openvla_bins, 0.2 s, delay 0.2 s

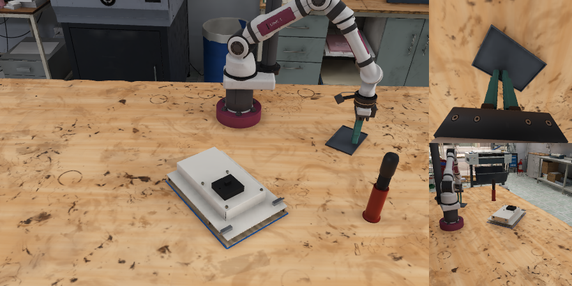R 479 -15 1353, 0 80 59, 20 -58 79, 8. Camera 815, 0 -80 -60

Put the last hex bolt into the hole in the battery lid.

126 127 130 128 151 145 18
